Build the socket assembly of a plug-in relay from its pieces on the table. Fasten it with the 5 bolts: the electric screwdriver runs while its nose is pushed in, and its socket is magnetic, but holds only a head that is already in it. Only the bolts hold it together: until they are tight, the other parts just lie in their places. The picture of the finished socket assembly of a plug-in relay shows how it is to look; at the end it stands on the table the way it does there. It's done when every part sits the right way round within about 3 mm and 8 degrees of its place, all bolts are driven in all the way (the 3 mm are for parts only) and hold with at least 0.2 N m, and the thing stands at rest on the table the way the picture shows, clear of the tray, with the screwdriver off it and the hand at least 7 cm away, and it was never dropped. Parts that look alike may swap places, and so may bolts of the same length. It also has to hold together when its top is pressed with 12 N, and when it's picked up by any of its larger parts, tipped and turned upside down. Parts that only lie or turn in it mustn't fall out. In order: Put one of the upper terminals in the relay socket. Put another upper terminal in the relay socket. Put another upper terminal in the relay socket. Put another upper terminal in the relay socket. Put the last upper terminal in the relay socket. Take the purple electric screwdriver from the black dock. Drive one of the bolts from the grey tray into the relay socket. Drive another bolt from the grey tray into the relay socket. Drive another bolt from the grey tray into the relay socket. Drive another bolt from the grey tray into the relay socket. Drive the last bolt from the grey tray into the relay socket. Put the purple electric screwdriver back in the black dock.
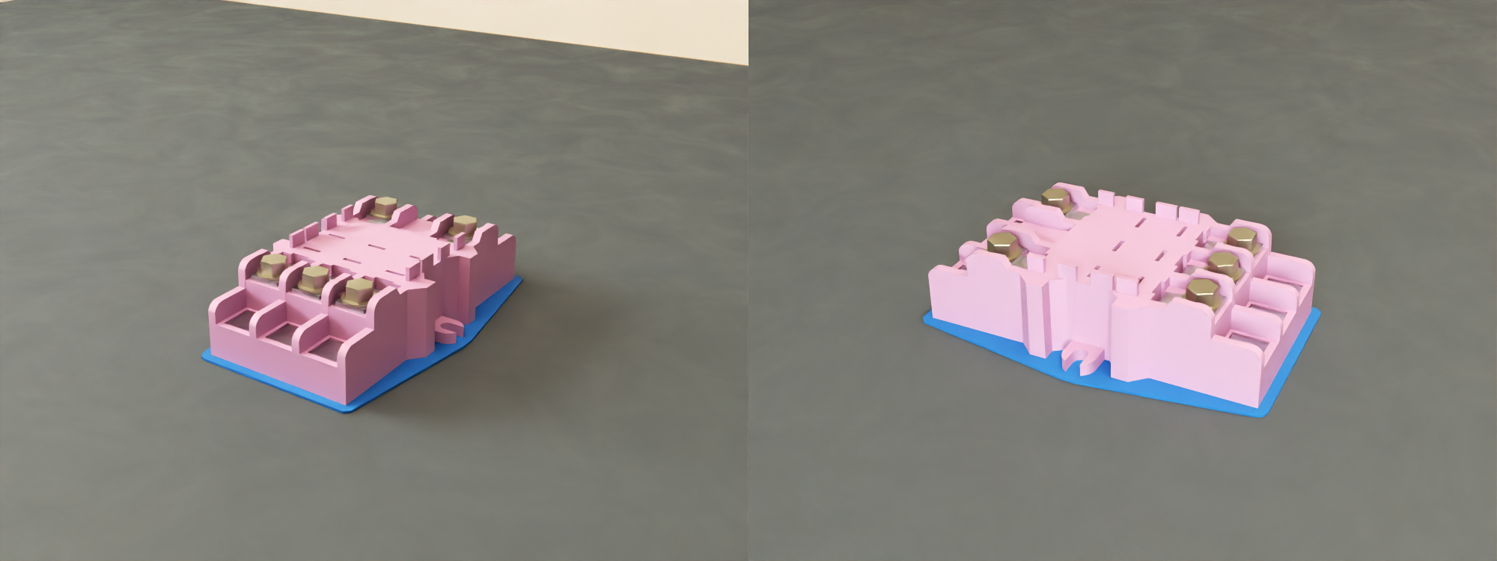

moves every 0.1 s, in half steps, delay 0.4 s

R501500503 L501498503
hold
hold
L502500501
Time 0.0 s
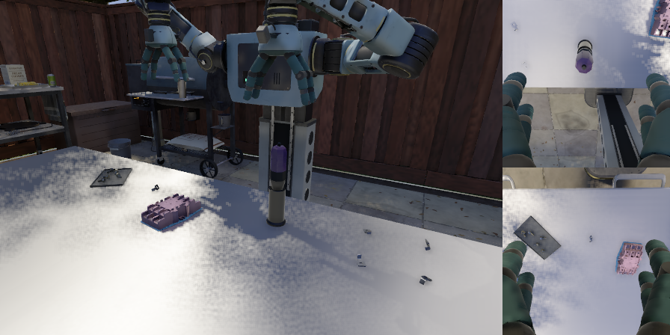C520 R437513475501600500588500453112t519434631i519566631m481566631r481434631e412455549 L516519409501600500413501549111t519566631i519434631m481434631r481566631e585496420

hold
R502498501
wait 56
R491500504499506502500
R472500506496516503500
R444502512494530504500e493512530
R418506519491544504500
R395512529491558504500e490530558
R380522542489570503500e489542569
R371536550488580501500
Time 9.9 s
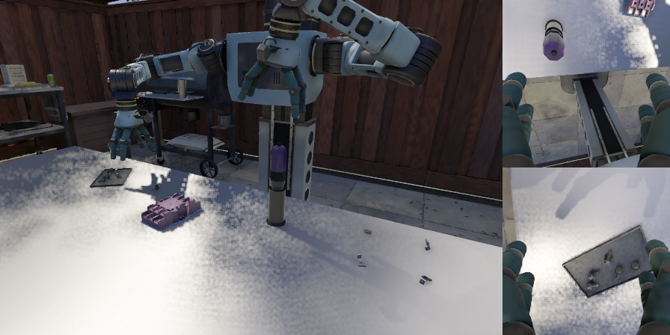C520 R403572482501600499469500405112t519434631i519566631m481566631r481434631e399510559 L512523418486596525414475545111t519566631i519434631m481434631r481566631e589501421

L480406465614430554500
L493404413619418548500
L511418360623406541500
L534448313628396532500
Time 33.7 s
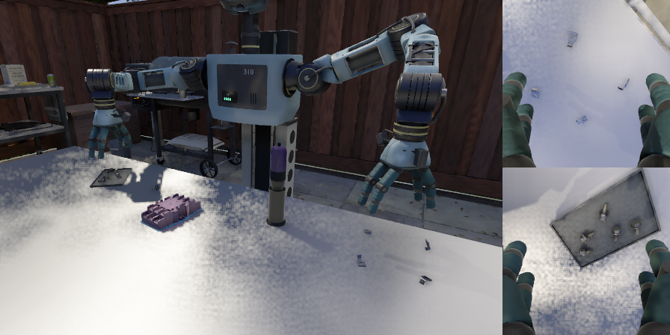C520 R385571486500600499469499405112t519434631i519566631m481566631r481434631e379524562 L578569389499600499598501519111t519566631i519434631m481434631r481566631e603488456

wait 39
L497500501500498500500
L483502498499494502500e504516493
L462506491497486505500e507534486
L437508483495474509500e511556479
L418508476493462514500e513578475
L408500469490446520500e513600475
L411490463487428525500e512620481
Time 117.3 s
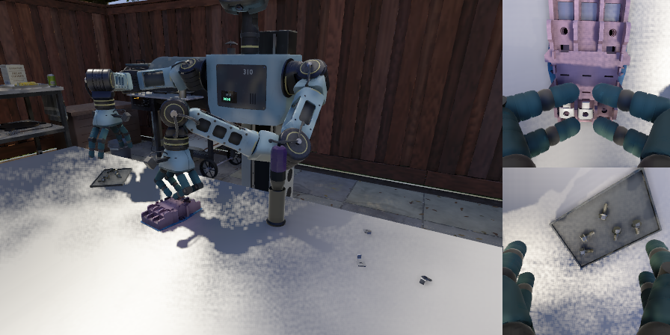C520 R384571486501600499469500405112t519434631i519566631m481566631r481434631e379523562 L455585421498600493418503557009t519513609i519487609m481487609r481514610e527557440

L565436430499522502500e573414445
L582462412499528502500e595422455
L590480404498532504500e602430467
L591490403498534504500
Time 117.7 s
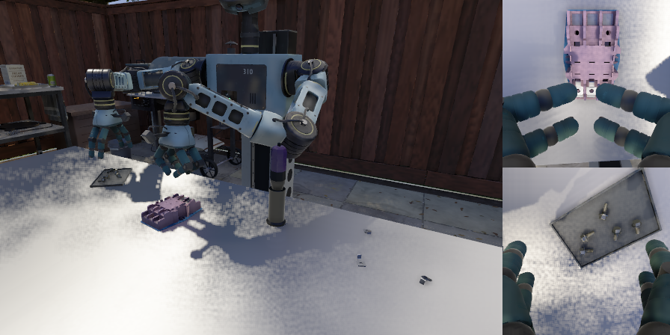C520 R384571486501600499469500405112t519434631i519566631m481566631r481434631e379523562 L457570420498600492420503559014t519515609i519485609m481485609r481515609e529546432

L592494404498534504500
L597498408498534504500e580484501
L604500416498534504500
L611498424497534505500
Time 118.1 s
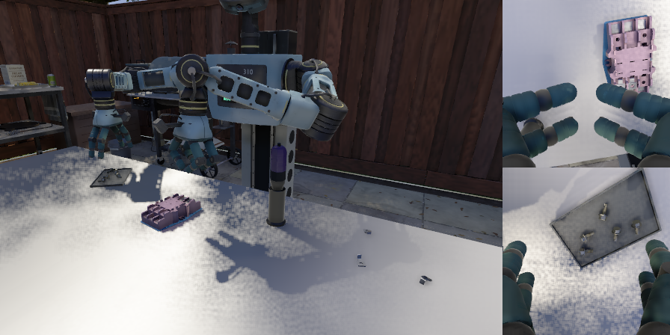C520 R385571486501600499469499405112t519434631i519566631m481566631r481434631e379523562 L471562404495600492432503573014t519515609i519485609m481485609r481515609e544532423

L616496432497534505500
L621498441497534505500
L621498448498534504500
L621496457498536504500
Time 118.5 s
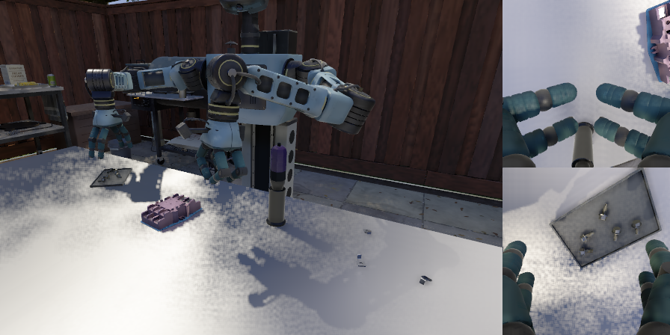C520 R384571486501600499469500405112t519434631i519566631m481566631r481434631e379523562 L487562388491599492448502585014t519515609i519485609m481485609r481515609e558528423

L620494463498536504500
L624494469498534504500
L626496475498532504500
L623502480501530503500
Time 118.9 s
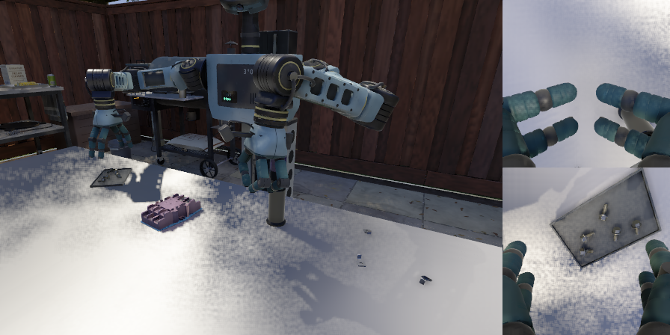C520 R385571486501600499469499405112t519434631i519566631m481566631r481434631e379523562 L505561379486599493464501593014t519515609i519485609m481485609r481515609e573527426

L616510485501528503500
L597522487501524503500
L577532490499520502500
L556540493500514500500
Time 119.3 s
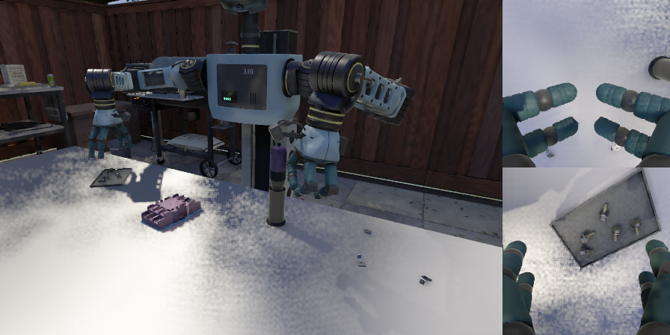C520 R385571486501600499469500405112t519434631i519566631m481566631r481434631e379523562 L529561373482598496487502599014t519515609i519485609m481485609r481515609e585525432

L540546496500510500500
L526546498500506500500
L516546499500504500500
L508544502
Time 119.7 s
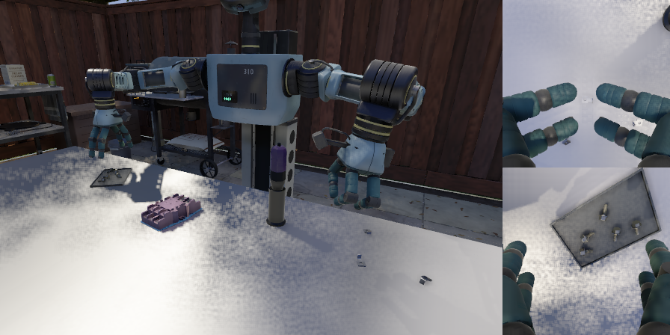C520 R385571486500600499469500405112t519434631i519566631m481566631r481434631e379523562 L546565370480598499501501600014t519515609i519485609m481485609r481515609e592523436

L505542503498502499500
L505540503
L505538503
L504540502
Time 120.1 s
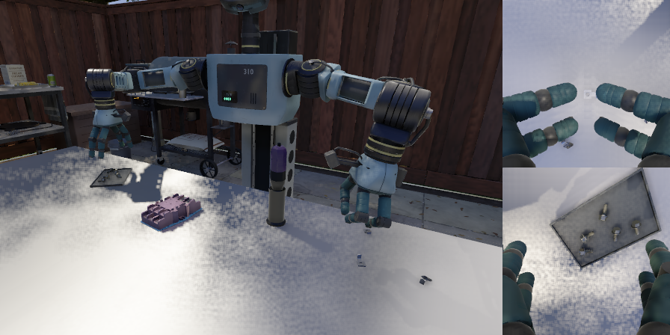C520 R385571486500600499469500405112t519434631i519566631m481566631r481434631e379523562 L550573370480598500505501600014t519515609i519485609m481485609r481515609e593524438

L502540501
L501538503
L501536503
L501534503
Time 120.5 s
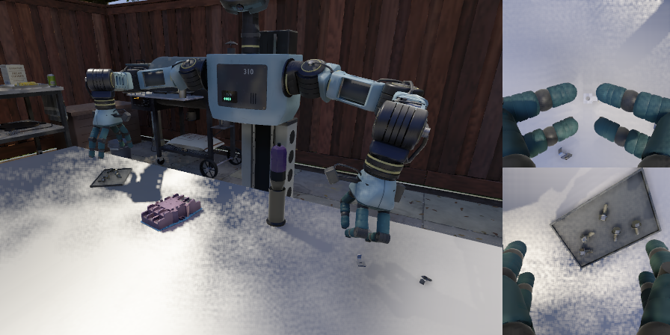C520 R385571486500600499469500405112t519434631i519566631m481566631r481434631e379523562 L551580370480598500506501600014t519515609i519485609m481485609r481515609e594526439

L499530502
L499520502
hold
hold
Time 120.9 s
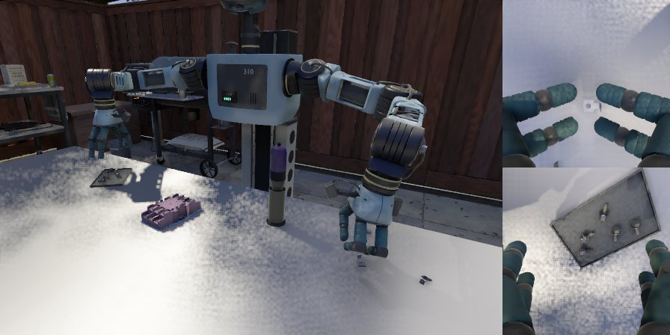C520 R385571486500600499469500405112t519434631i519566631m481566631r481434631e379523562 L551587370480598500506501600014t519515609i519485609m481485609r481515609e593528439

hold
hold
hold
hold
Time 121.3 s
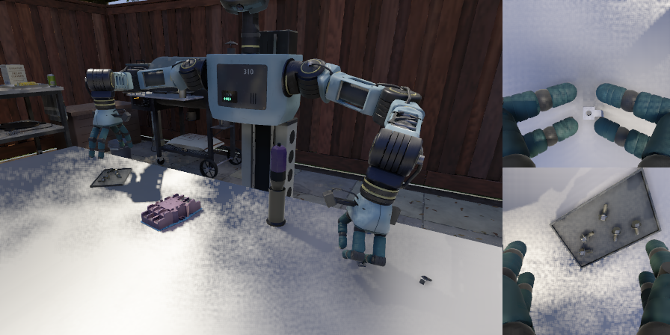C520 R385571486500600499469500405112t519434631i519566631m481566631r481434631e379523562 L551591370480598500506501600014t519515609i519485609m481485609r481515609e593529439

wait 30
L501500503
L499504502
L499508502
L499514502
L500514504
L501514507
L501510512
L500508513
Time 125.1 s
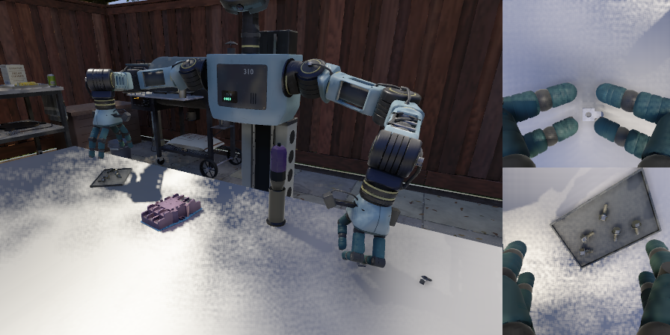C520 R385571486500600499469500405112t519434631i519566631m481566631r481434631e379523562 L551592370480598500506501600014t519515609i519485609m481485609r481515609e593529439

L501506516
L501504516
L502502517
L502498517
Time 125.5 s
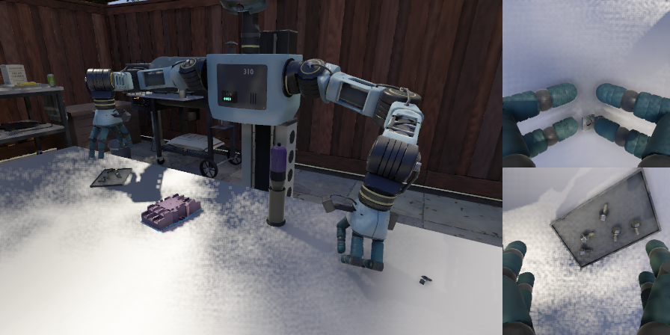C520 R385571486500600499469500405112t519434631i519566631m481566631r481434631e379523562 L551594371480598500506501600014t519515609i519485609m481485609r481515609e593530439

L502496519
L500494518
L500492518
L499490520
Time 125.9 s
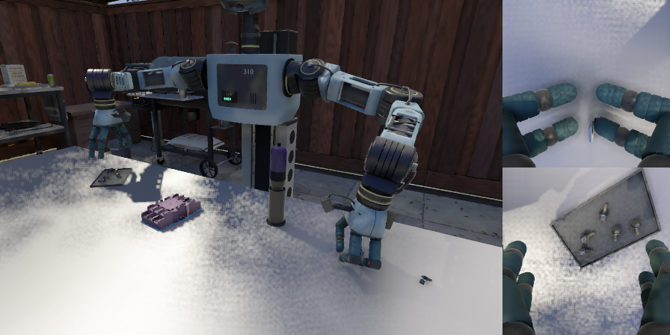C520 R385571486500600499469500405112t519434631i519566631m481566631r481434631e379523562 L551595373480598500506502600014t519515609i519485609m481485609r481515609e595529440

L501488521
L502488519
L502488519
L501492521
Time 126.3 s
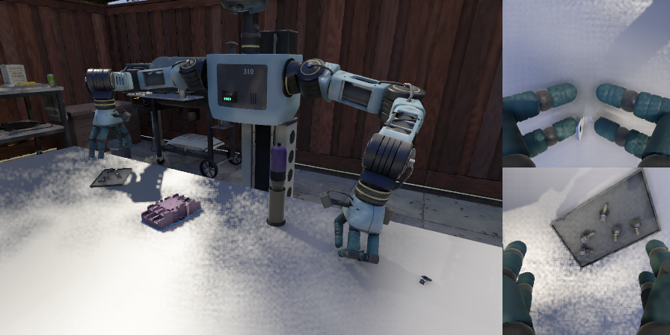C520 R385571486500600499469500405112t519434631i519566631m481566631r481434631e379523562 L551595376480598499506502600014t519515609i519485609m481485609r481515609e597527442

L501494521
L501494521t500504500i500496500m500496500r500504500
L502492517t500506500i500494500m500494500r500506500
L503492515
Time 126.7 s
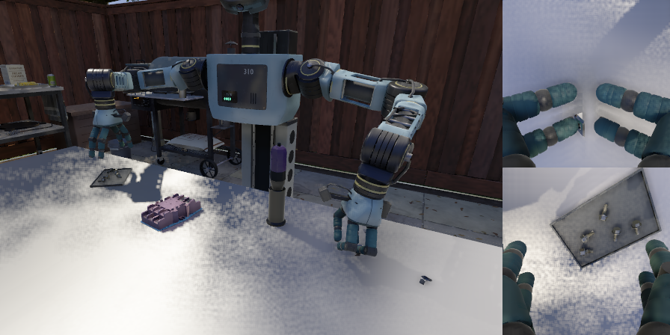C520 R385571486500600499469500405112t519434631i519566631m481566631r481434631e379523562 L551593379480598499506502600014t519515609i519485609m481485609r481515609e599525444

hold
Li500499500
hold
hold
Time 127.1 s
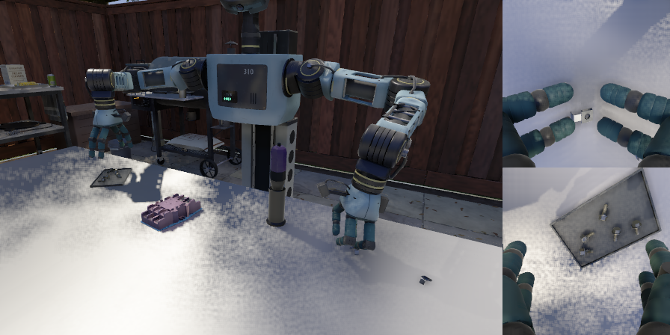C520 R385571486500600499469500405112t519434631i519566631m481566631r481434631e379523562 L551592382480598499506502600023t519520609i519481609m481481609r481519609e601523446

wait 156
L501488503500496500500
L502476501501492503500
L502470496500472504500
L500472491498450508500
L501480489497430510500
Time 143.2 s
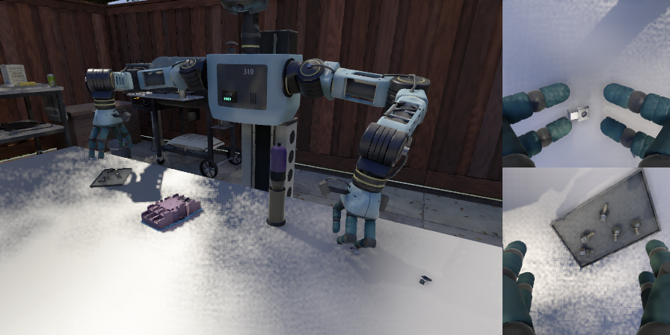C520 R385571486500600499469500405112t519434631i519566631m481566631r481434631e379523562 L552591383480598500506501600026t519521609i519479609m481479609r481521609e602522446

L502488488496420512500
L505496487496414512500
L507502486495412511500
L509504487492412512500
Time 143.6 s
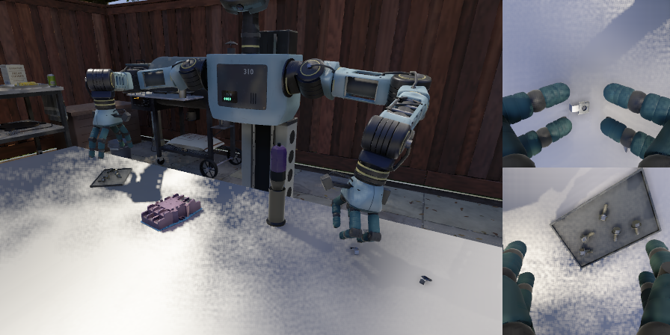C520 R385571486500600499469500405112t519434631i519566631m481566631r481434631e379523562 L552587382478598497492501600026t519521609i519479609m481479609r481521609e603520448

L511504488491412509500
L512506490489414508500
L513506493488414505500
L513510496488416505500
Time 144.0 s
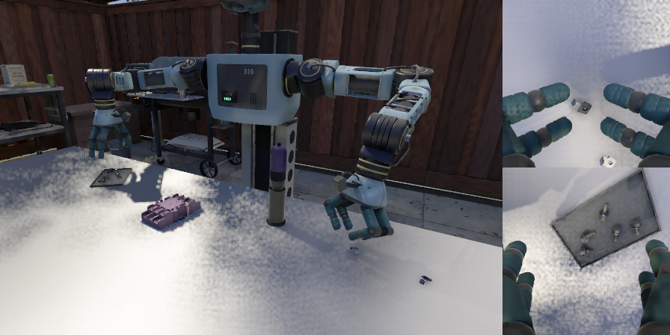C520 R385571486500600499469500405112t519434631i519566631m481566631r481434631e379523562 L552586380477596485450502587026t519521609i519479609m481479609r481521609e606517451

L510514498487420503500
L507520499490436502500
L504522500493458501500
L504518500
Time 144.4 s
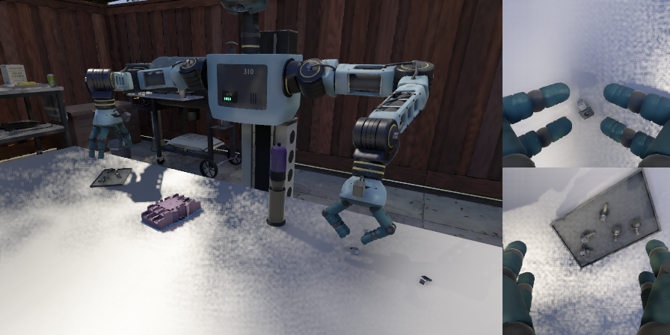C520 R385571486500600499469500405112t519434631i519566631m481566631r481434631e379523562 L554587376486594467410502544026t519521609i519479609m481479609r481521609e607514453

L504510502497492501500
hold
hold
hold
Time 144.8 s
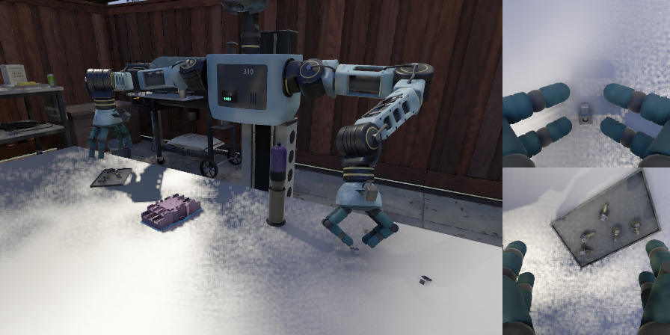C520 R385571486500600499469500405112t519434631i519566631m481566631r481434631e379523562 L556590375499591459400502508026t519521609i519479609m481479609r481521609e606516452

hold
hold
hold
hold
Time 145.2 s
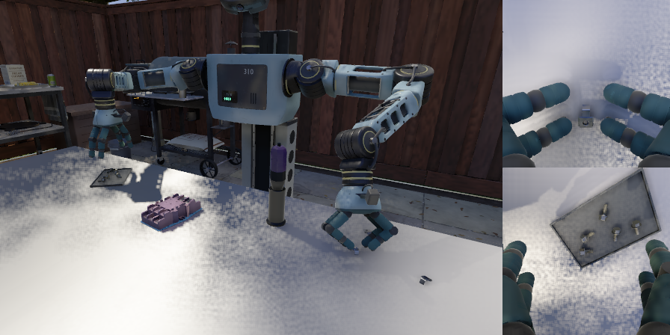C520 R385571486500600499469500405112t519434631i519566631m481566631r481434631e379523562 L556592375501591458400502502026t519521609i519479609m481479609r481521609e606516451

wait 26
L499502502
L499506502502500501500
L499510502
L502510501
L502508501
hold
L499502502t500495500i500505500m500505500r500495500
hold
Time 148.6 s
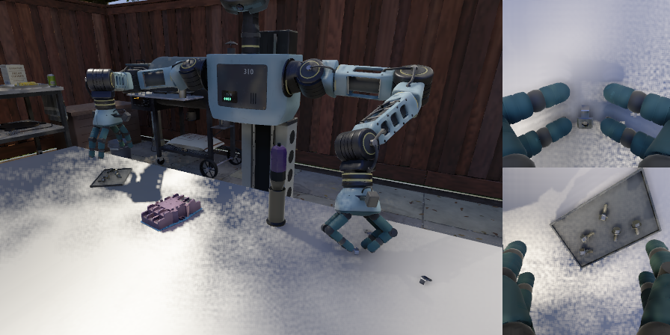C520 R385571486500600499469500405112t519434631i519566631m481566631r481434631e379523562 L556593375501591459400501502026t519521609i519479609m481479609r481521609e606517451

Lt500495500i500505500m500505500r500495500
Lt500495500i500505500m500505500r500495500
Lt500495500i500505500m500505500r500495500
Lt500495500i500505500m500505500r500495500
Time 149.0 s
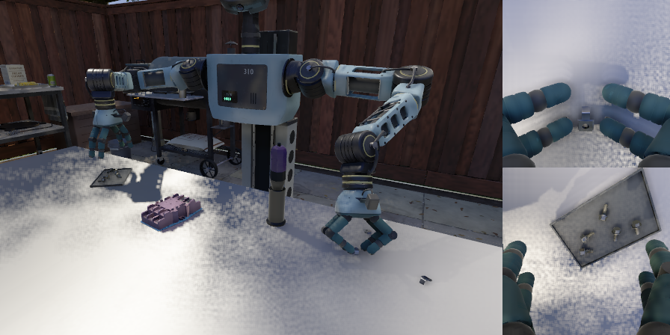C520 R385571486500600499469500405112t519434631i519566631m481566631r481434631e379523562 L556594375500591459400501502021t519519609i519481609m481481609r481519609e606517451

Lt500495500i500505500m500505500r500495500
Lt500495500i500505500m500500501r500500501
Lt500495500i500505500m500499500r500501500
Lt500495500i500505500
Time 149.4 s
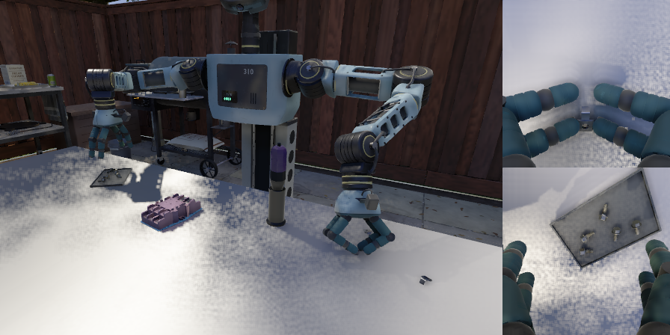C520 R385571486500600499469500405112t519434631i519566631m481566631r481434631e379523562 L556594375501591459400501502009t519513609i519487609m481487609r481513609e606518451

Lt500500499i500501499m500502499r500498499
Li500501498m500503499r500497499
L501502503t500499499i500502498m500505499r500496499
Lm500504499r500496499
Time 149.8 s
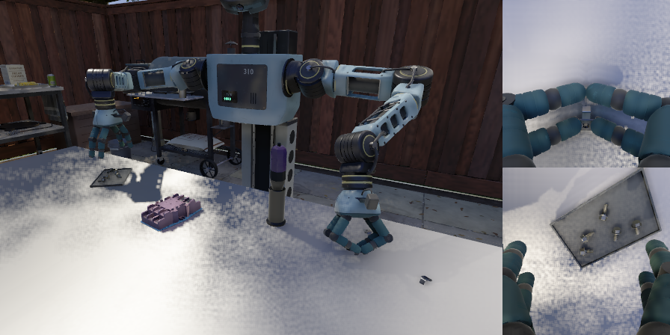C520 R385571486500600499469500405112t519434631i519566631m481566631r481434631e379523562 L556594375501591459400501502000t519507609i519492609m481488609r481512609e606517451

hold
L500502500
hold
hold
hold
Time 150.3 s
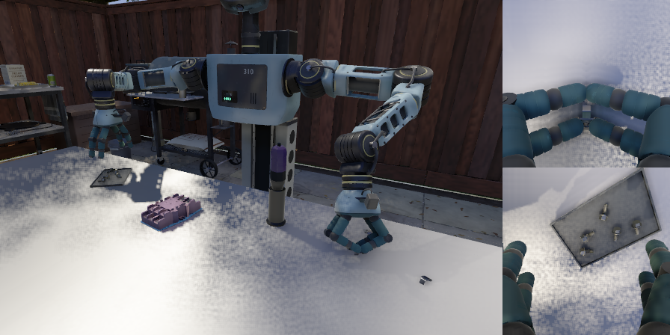C520 R385571486500600499469499405112t519434631i519566631m481566631r481434631e379523562 L556594375501591459400501502000t519506609i519493609m481490608r481510608e606517451

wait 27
L500500500
L500498500
L500496500
L502490501
L501480503
L499458502
L497436501
L496412498
L494396499500502500500
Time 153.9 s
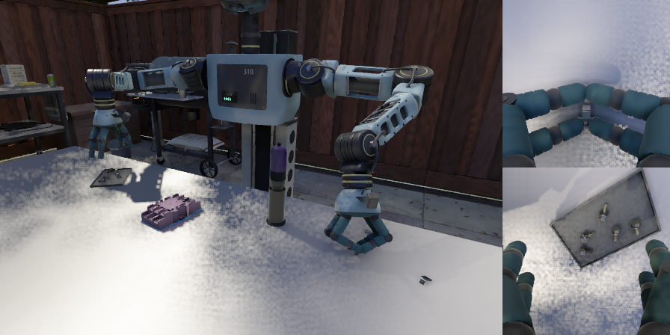C520 R385571486500600499469500405112t519434631i519566631m481566631r481434631e379523562 L556593375501591459400501502000t519506609i519493609m481490609r481510609e606517451

L479390501503504499500
L458396508504508500500
L427418512507510499500
L401444514509514500500i500502499
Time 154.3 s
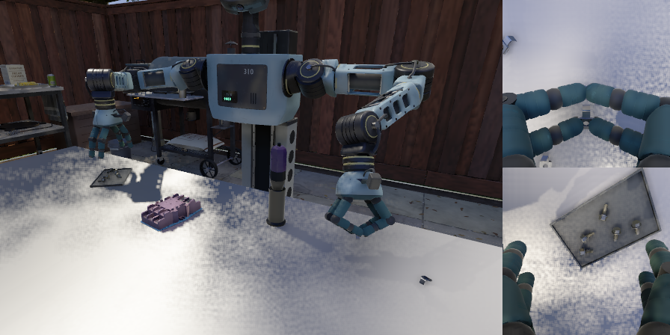C520 R385571486500600499469500405112t519434631i519566631m481566631r481434631e379523562 L556582375500591459400501502000t519506609i519493609m481490609r481510609e607514452

L376472517512518499500
L366490521513520497500
L360498527513520497500
L363502531513520497500
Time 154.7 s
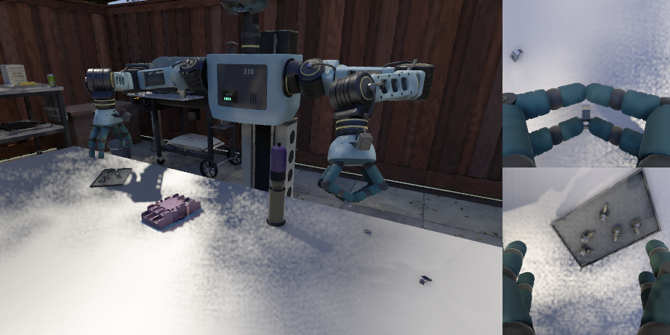C520 R385571486500600499469500405112t519434631i519566631m481566631r481434631e379523562 L547565376499592461400502507000t519506609i519493609m481490609r481510609e606514451

L364502538512520499500
L367504544510520498500
L368502551510520498500
L372500556511520497500
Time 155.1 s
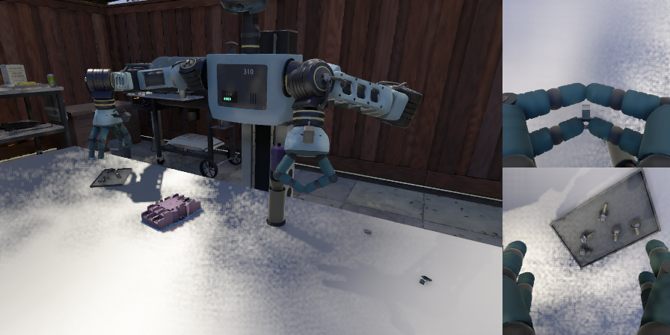C520 R385571486500600499469500405112t519434631i519566631m481566631r481434631e379523562 L524563380496595469402502518000t519506609i519493609m481490609r481510609e593528438

L377498560513522497500
L383498566513522497500
L386498574511522497500e403494484
L389498580511520497500e405482487
